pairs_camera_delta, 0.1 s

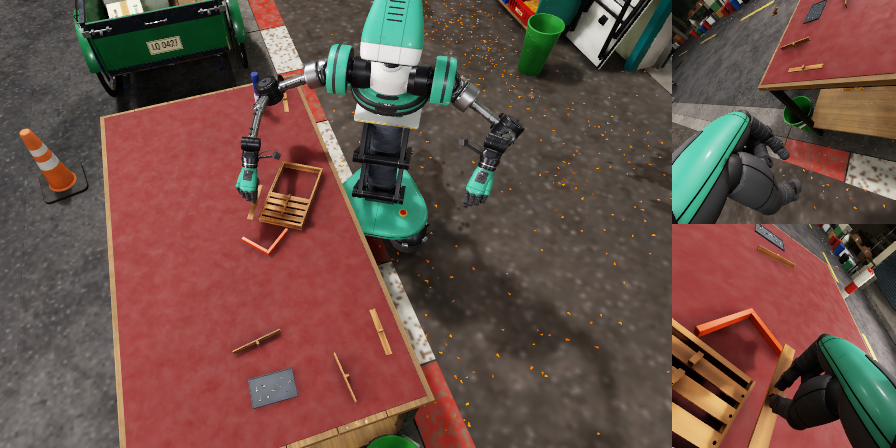R -320 -96 1861, 0 62 79, -16 78 -61, 0, tips 15 36 124, 16 54 126, 6 45 64, -10 42 58, -21 41 52. L 458 -80 1641, 1 56 83, 46 -74 50, 14, tips 15 -26 124, 15 -67 126, 6 -43 75, -10 -40 66, -21 -39 59. Base. Camera 1579, -2 -56 -83

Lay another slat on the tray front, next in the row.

R: position x=+14 y=-8 z=+5 rotation rx=+0.3 ry=-4.9 rz=-7.6 thumb thumb_x=+2 thumb_y=+8 thumb_z=-2 index index_x=+1 index_y=-8 index_z=-3 middle middle_x=+0 middle_y=+0 middle_z=+0 ring ring_x=+0 ring_y=-1 ring_z=+1 little little_x=+0 little_y=-1 little_z=+1 | L: thumb thumb_x=+0 thumb_y=+0 thumb_z=+0 index index_x=+0 index_y=+0 index_z=-1 middle middle_x=+0 middle_y=+0 middle_z=+0 ring ring_x=+0 ring_y=+0 ring_z=-1 little little_x=+0 little_y=+0 little_z=+0
